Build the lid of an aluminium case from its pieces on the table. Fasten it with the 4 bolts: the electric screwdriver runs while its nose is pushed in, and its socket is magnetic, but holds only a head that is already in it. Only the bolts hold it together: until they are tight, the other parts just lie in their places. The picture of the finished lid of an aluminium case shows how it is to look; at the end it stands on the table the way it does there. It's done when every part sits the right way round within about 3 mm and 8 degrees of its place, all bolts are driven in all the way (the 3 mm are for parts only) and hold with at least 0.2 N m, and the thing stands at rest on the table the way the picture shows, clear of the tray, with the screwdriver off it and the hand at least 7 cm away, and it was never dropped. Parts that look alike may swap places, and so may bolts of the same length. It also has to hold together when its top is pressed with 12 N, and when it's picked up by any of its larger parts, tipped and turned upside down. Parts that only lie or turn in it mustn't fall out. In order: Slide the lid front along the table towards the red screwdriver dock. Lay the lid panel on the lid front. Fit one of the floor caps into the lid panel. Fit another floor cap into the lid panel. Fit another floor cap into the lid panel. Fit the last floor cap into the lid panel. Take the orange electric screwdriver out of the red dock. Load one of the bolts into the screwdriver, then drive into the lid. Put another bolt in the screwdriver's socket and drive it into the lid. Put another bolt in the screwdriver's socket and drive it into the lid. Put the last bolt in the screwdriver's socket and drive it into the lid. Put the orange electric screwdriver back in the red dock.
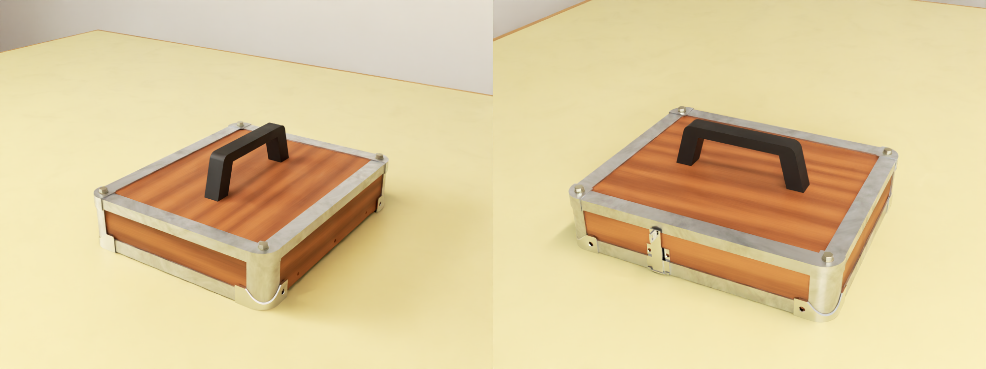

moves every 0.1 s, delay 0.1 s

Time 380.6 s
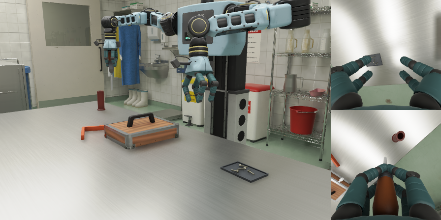C512 R428520652500600501511499599000t520497630i519507630m481505630r481493630e481454707 L524539469501598480460518590049t518532617i519467618m481466619r481536621e599472487

L514522489499465504500t500492494i500509493m500509492r500491491
L513523490499465504500t500491497i500508496m500508496r500492495
L513524490499466504500t500490499i500509498m500509498r500491498
L514525490499466504500t500495500i500506499m500508499r500490499
L515525491499466504500t500495500i500505500r500494500
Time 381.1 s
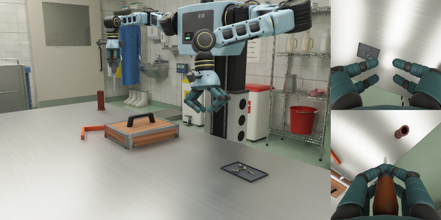C512 R430520650500600501511499599000t520497630i519507630m481505630r481493630e480454707 L530549465505598481419515557021t519518609i519480609m481480610r481521610e600475487

L514525492498465504500t500496500i500505500m500505500r500495500
L514524493498465504500t500499499i500502499m500502499r500498499
L514525492498465504500t500495497i500507496m500507496r500492496e497504500
Re500501500 L514525491497466504500t500492494i500512492m500512492r500487491
L514525490497466504500t500491494i500512491m500513491r500487491e496505499
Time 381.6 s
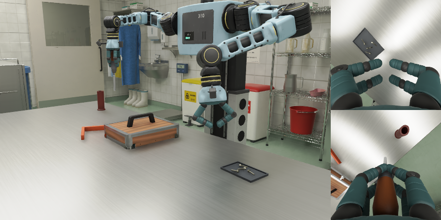C512 R430520650501600501511499599000t520497630i519507630m481505630r481493630e480454707 L536561460509598483401510504004t519510606i519490606m481490606r481510606e600478488

L514524490497466503500t500503503i500497503m500497503r500504503
L514522489497465503500r500507506
L513522488497465503500
L512523488496466503500
L512523490496468503500
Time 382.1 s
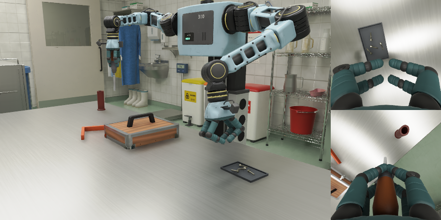C512 R431520650501600501511499599000t520497630i519507630m481505630r481493630e480455707 L542570456513598484409505459009t519513609i519488608m481488608r481512609e598480487

L511520492496472503500
L508515495497478502500
L505508498498487501500
L503503499
hold
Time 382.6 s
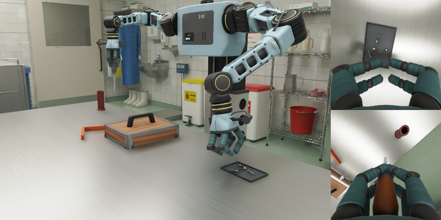C512 R431520650501600501511499599000t520497630i519507630m481505630r481493630e480455707 L545577453515598485428500430010t519513609i519487609m481487609r481512609e596483487

hold
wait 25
L502500499r500501500
L506503494502504502500
L512506488503508503500
L518510482505511504500
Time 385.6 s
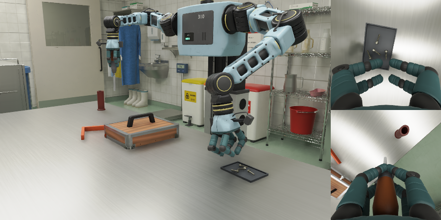C512 R430520650501600501511499599000t520497630i519507630m481505630r481493630e480455707 L546579452514598486426501433010t519513609i519487609m481487609r481513609e597483488

L520512479505512505500
L516514483504510504500
L510515489
L504516494500503501500
L502516498
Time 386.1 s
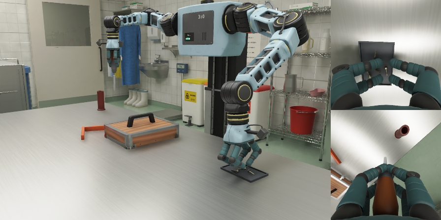C512 R431520650501600501511499599000t520497630i519507630m481505630r481493630e480455707 L552585445508599490418501443010t519513609i519487609m481487609r481513609e597486488

L502512500
L501509501
L501506501
L501505501
Lm500499501
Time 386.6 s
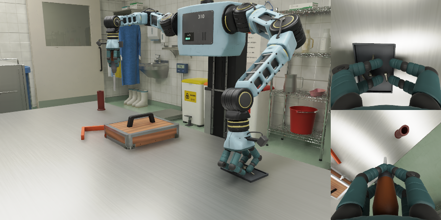C512 R431520650501600501511499599000t520497630i519507630m481505630r481493630e480455707 L552588445507599489418500443010t519513609i519487609m481488608r481512607e595487488

Lm500498502r500502502
L501503500t500495500i500505500m500503502r500497502
hold
Lt500495500m500503502r500497502
Lt500495500i500505500m500504501r500497502
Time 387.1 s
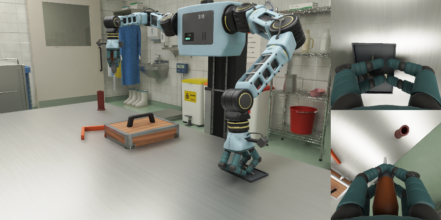C512 R430520650501600501511499599000t520497630i519507630m481505630r481493630e480455707 L552589445507599490418500443001t519508609i519491609m481492608r481508607e595488488

Lt500496500i500505501r500497502
Lt500500499i500501500m500499501r500501501
Lt500499498i500502498m500501499r500499499
L500501499t500498497i500502496m500502498r500498498
Lt500497498i500503497m500503499r500497499
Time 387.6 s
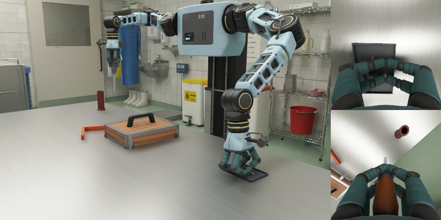C512 R430520650501600501511499599000t520497630i519507630m481505630r481493630e480455707 L552589445508599490418500443000t519506609i519493608m481493607r481507607e595488488

hold
L500499500
hold
L501500500
hold
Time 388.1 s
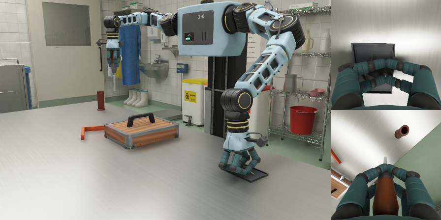C512 R430520650501600501511499599000t520497630i519507630m481505630r481493630e480455707 L552589445508599489418500443000t519506608i519493608m481494607r481505607e595488488

hold
L501500500
hold
L501499500
hold
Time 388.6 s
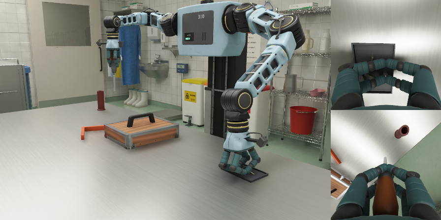C512 R430520650501600501511499599000t520497630i519507630m481505630r481493630e480455707 L552589445508599489418500443000t519506608i519493608m481494607r481506607e595488488

hold
Li500504498m500502499r500498499
Lt500497498m500503498r500497498
Li500505497m500504498
Lt500496497i500505496m500504497r500496497
Li500506496m500505497r500495497
Lt500496497m500505496r500495496
Lt500495497i500507495m500506496r500494496
L501498500m500507495r500494495
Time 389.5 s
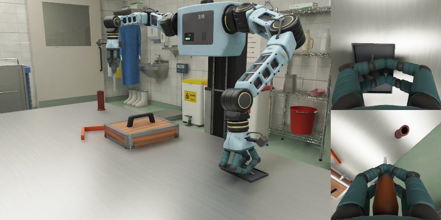C512 R431520650501600501511499599000t520497630i519507630m481505630r481493630e480455707 L552589445508599489418500443000t519505608i519494608m481494608r481505608e595487488

L501496500t500495496i500508494r500493494
L500493500t500495496m500508494r500492494
L499491500
L495491497
L489493492
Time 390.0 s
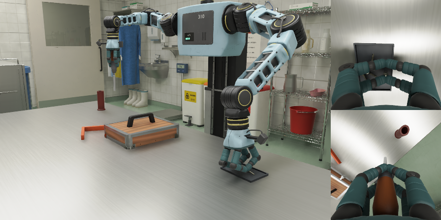C512 R431520650501600501511499599000t520497630i519507630m481505630r481493630e480455707 L551586445508599489418500443000t519505608i519494608m481495608r481505608e596487488

L484496487
L481498485
L484502488
L489505492
L495508496
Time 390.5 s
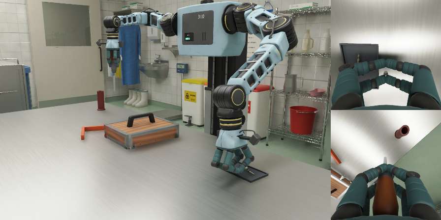C512 R430520650501600501511499599000t520497630i519507630m481505630r481493630e480455707 L544586439508599490418501443000t519505608i519494608m481495608r481505608e588489488

L499508498
L501508499
L501506500
L501504501t500497497i500506495m500505495r500495495
Lt500502500i500500499m500499499r500501499
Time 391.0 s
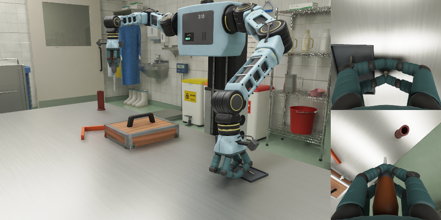C512 R430520650501600501511499599000t520497630i519507630m481505630r481493630e481455707 L544589439508599489418500443000t519505608i519494608m481495608r481505608e585491488

Lt500507501i500494501m500493501r500507501
Lt500507501i500493501m500492502r500508502
L501499500
Lm500497501
hold
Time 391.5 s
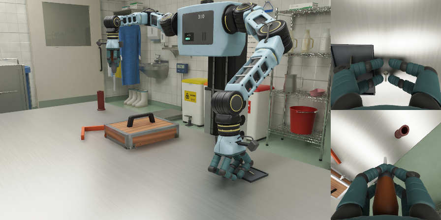C512 R431520650501600501511499599000t520497630i519507630m481505630r481493630e481455707 L544589439508599489418500443009t519513609i519487609m481487609r481513609e585491488

hold
L501496501
L501492501
L500487503501500501500
L498485505502500502500
L495482509504500503500
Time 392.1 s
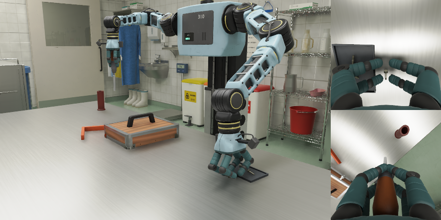C512 R431520650501600501511499599000t520497630i519507630m481505630r481493630e480455707 L544586439507599490418500443009t519513609i519487609m481487609r481513609e588489488

L492479513506500504500e508487498
L490478515507500505500
L490480515507500505500
L493486511
L496492506503500502500
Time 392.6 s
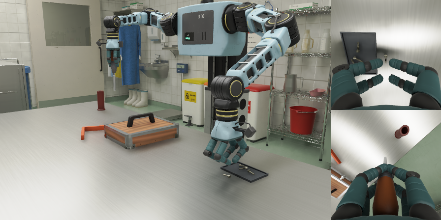C512 R430520650501600501511499599000t520497630i519507630m481505630r481493630e480454707 L540578445501600497418500443009t519513609i519487609m481487609r481513609e591485487

L499497502
hold
hold
hold
hold
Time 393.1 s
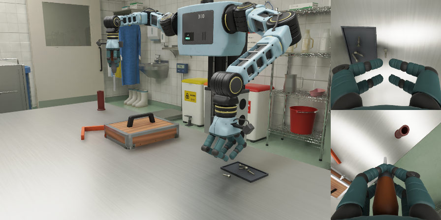C512 R431520650501600501511499599000t520497630i519507630m481505630r481493630e480454707 L539577445500600499418500443009t519513609i519487609m481487609r481513609e592485487

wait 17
L501501501
L500508503
L499516504500499500500
L499520504
L500520503
L501518502
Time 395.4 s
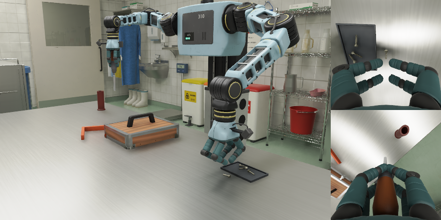C512 R431520650501600501511499599000t520497630i519507630m481505630r481493630e480454707 L539581446500600500418500442009t519513609i519487609m481487609r481513609e590487487

L501517502
L501515501
L501512500
L501509500
L502506500
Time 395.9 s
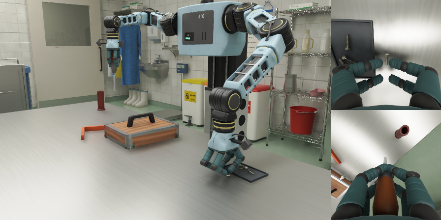C512 R430520650501600501511499599000t520497630i519507630m481505630r481493630e480454707 L539589447500600500418500442009t519513609i519487609m481487609r481513609e586491488

L501505500
L502504500
L502504500i500499501
Li500499502m500499501
Lt500499500m500500501r500499500
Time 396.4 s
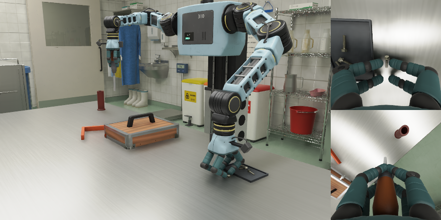C512 R430520650501600501511499599000t520497630i519507630m481505630r481493630e480454707 L539590447500600499418500442009t519513609i519488608m481488608r481513609e585491488

Lt500495501i500504502m500504501r500496501
hold
Lt500496501i500504501m500504501r500496501
Lt500495501i500505501m500504501r500496501
L501503500t500500501i500502500m500504500r500495500
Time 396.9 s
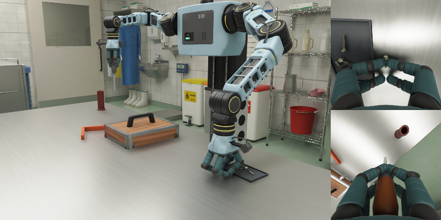C512 R430520650501600501511499599000t520497630i519507630m481505630r481493630e480454707 L539590447500600499418500442000t519507609i519492609m481493609r481508609e586491488

Lt500499499i500501499m500501499r500499499
L501503500t500499498i500503497m500502497r500498497
hold
L501501501t500498499i500504498m500503498r500497498
Lr500497499
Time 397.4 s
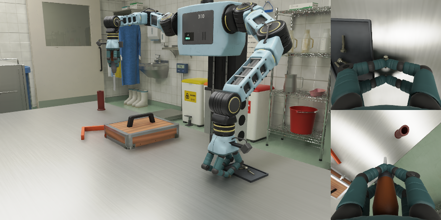C512 R430520650501600501511499599000t520497630i519507630m481505630r481493630e480454707 L539590447501600499418500442000t519506608i519493607m481494607r481507607e585492488

L501500500i500503499
hold
L501499500
hold
hold
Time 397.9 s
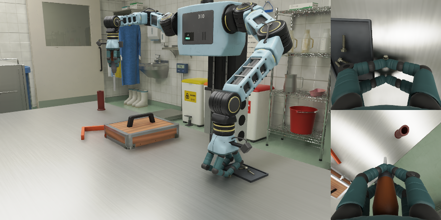C512 R430520650501600501511499599000t520497630i519507630m481505630r481493630e480454707 L539590447501600499418500442000t519505608i519494607m481494608r481506608e586491488

L501499500
hold
hold
L501499500t500498499i500503499m500504498r500497498
Lr500496498
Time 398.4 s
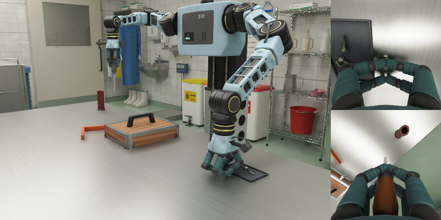C512 R430520650501600501511499599000t520497630i519507630m481505630r481493630e480454707 L539590447500600499418500442000t519505608i519494608m481494608r481506608e586491488

L501499500t500497499i500504498m500505497r500496497
Li500505497m500505497r500495497
Lt500496498i500506496m500506496r500494496
Lt500496497i500507495m500507495
Lr500493495
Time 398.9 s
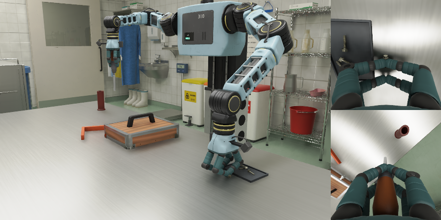C512 R430520650501600501511499599000t520497630i519507630m481505630r481493630e480454707 L539590446500600499418500442000t519505608i519494608m481495608r481506608e586491488

Lt500495497i500508495m500508495r500492495
Lt500495496i500509494m500508494r500492494
Li500509493m500509494r500491494
L501499501
L501498501
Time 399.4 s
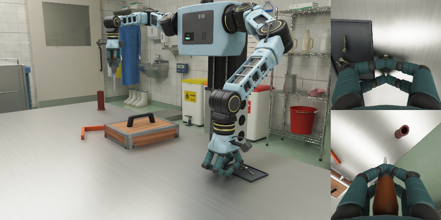C512 R430520650501600501511499599000t520497630i519507630m481505630r481493630e480454707 L539590446501600499418500442000t519505608i519495608m481495608r481506608e586491488

L501495501
L500492501
L500489501
L500487501
L501488500
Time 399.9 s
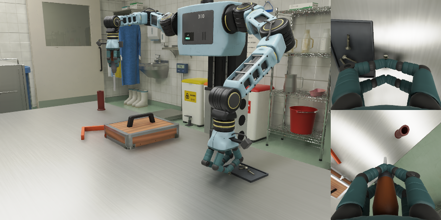C512 R431520650501600501511499599000t520497630i519507630m481505630r481493630e480454707 L539586447500600499418500442000t519505608i519495608m481495608r481506608e588489488

L501492500
hold
hold
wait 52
R502499499 L501499501500501500500
R506500492499499498500 L500498505500506500500
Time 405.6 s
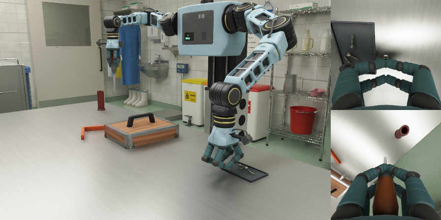C512 R431520650501600501511499599000t520497630i519507630m481505630r481493630e480454707 L539584447500600499418500442000t519505608i519495608m481495608r481506608e589488487

R511502482497497496500 L499497510500513500500
R518504469496495494500 L498496517500522500500i500509492
R525505459494494492500 L497495523500528500500
R531506450493493490500 L496495527500532500500
R534506446493493489500 L495495528500533500500
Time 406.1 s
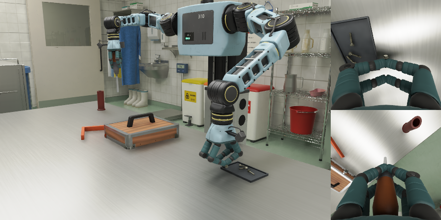C512 R437522638508600496506503600000t520497630i519507630m481505630r481493630e473459704 L538583452501600499406500466000t519505608i519495608m481495608r481506608e592486487

R535507445492493490500 L494496528501534500500
R535507445492493490500 L494497527501534500500
R535507444491493490500 L494497528501534500500
R534507443491493489500 L495497528500534500500
R533509443491493489500e469532464 L496497528500534500500
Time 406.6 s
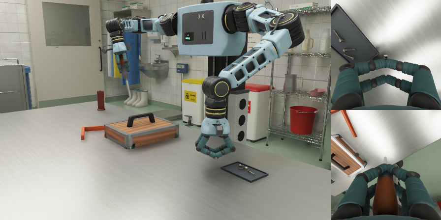C512 R451525614524596487496514599000t520497630i519507630m481505630r481494630e459471693 L535582464500600499401500516000t519505608i519495608m481495608r481506608e595485488

R532510443490493490500 L496497528501533500500
R532509443490493491500 L495496528501533500500
R532508443490493491500 L494496528501533500500e499496499
R533508444490493490500 L494495528501534500500
R532509445489494490500 L494495527500534500500
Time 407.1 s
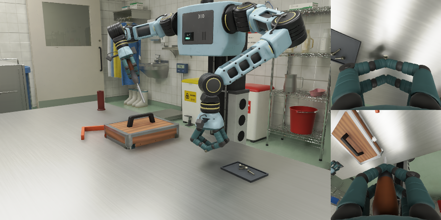C512 R464530589540589478489528595000t520497630i519507630m481505630r481494630e448484676 L532580476500600499421501561000t519505608i519495608m481495608r481506608e596484488

R532509444489494491500 L495495527500534501500
R531508443488494491500 L495495528500534502500
R531507443488494491500 L495495529500533503500
R531508444488495491500 L495496529499532505500
R532509444488495492500 L495496527497531509500
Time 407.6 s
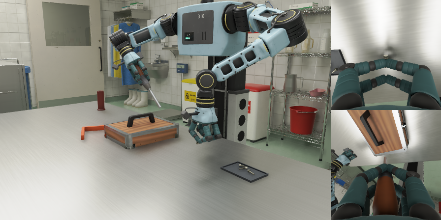C512 R476533567553580471485542589000t520497630i519507630m481505630r481494630e445494659 L530579486498600499456500590000t519505608i519495608m481495608r481506608e596483488

R533510444488495492500 L496496525497530513500
R532510447489496493500 L497496524498530516500
R530511452490497493500 L498496523500530517500
R527513464492498495500 L498496524501529517500
R524514476 L498496524502529517500
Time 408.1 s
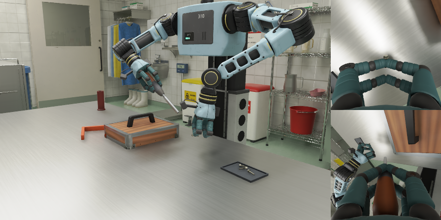C512 R491538541565567464485558580000t520497630i519507630m481505630r481494630e451506637 L527577498477597501505500600000t519505608i519495608m481495608r481506608e605482490

R516511488 L497496525504529517500
L496496526506528518500t500495497
R502502500 L495495529507525519500
L494495531509522520500
L495495529509514519500
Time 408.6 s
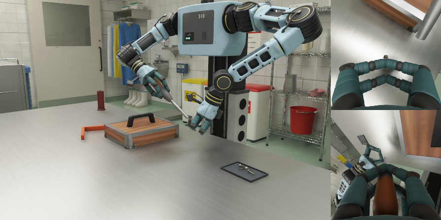C512 R496542536566565462485561578000t520497630i519507630m481505630r481494630e452508634 L525575509458588521545500589000t519504608i519495608m481495608r481506608e610480492

L496497524509507517500
L497498515506502511500
L499499508503500506500
hold
hold
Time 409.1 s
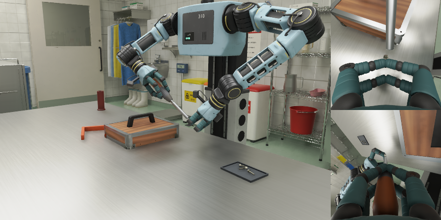C512 R496542536566565462485561578000t520497630i519507630m481505630r481494630e452508634 L523574517445576534553501585000t519504608i519495608m481495608r481506608e611481492

hold
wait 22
R500499501
R501502499
R502505496
R503506495
